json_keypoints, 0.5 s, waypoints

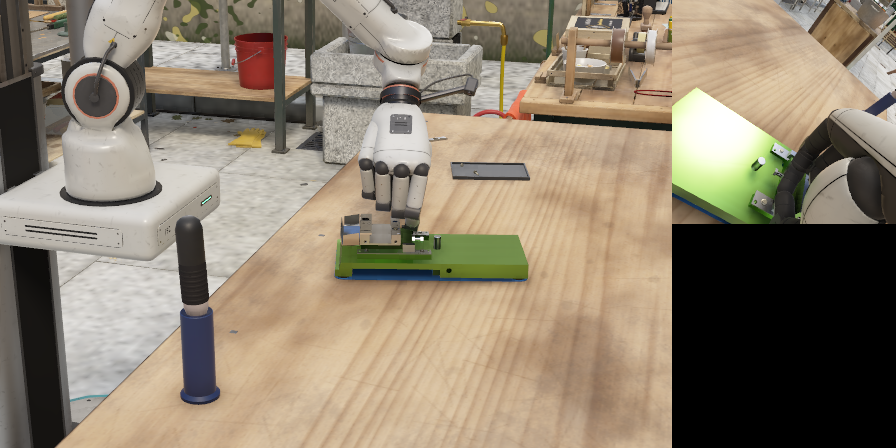R 580 0 807, 0 0 -100, 21 -98 0, 0, tips 24 58 154, 27 74 156, 10 64 89, -15 61 80, -31 59 72. Base. Camera 948 -1615 1415, -27 90 -34, 96 29 0
{"arm": {"points": [579.8, 0.5, 927.2, 577.7, 9.8, 807.2, 581.8, -9.8, 807.3], "thumb": [24.4, 58.3, 154.0], "index": [26.6, 74.2, 156.0], "middle": [9.6, 64.0, 88.9], "ring": [-14.8, 61.0, 79.6], "little": [-31.3, 59.4, 72.5]}, "base": [0.0, 0.0, 0.000]}

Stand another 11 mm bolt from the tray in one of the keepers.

{"arm": {"points": [580.0, 0.3, 925.5, 577.9, 9.6, 805.5, 582.1, -10.0, 805.6], "thumb": [25.2, 63.6, 151.3], "index": [27.6, 69.9, 153.6], "middle": [9.6, 64.2, 89.0], "ring": [-15.1, 61.5, 79.3], "little": [-30.2, 58.6, 73.0]}, "base": [0.1, 0.1, 0.000]}
